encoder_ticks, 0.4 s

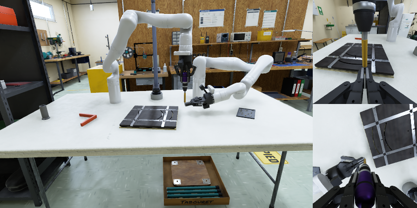R joints 41 50 -48 57 35 85 74, 357 183 228, 0 0 -100, -44 -90 0, 31. L joints -72 93 -59 120 8 37 115, 356 207 71, 0 -97 -23, -100 0 0, 2. Camera 1373 41 430, -94 -3 -33, -2 100 -4
2514,2619,1500,2697,2446,3020,2893,31,1224,3107,1381,3408,2136,2475,3353,2

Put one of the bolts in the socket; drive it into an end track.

2514,2624,1486,2695,2461,3026,2975,21,1223,3108,1380,3408,2135,2478,3354,0
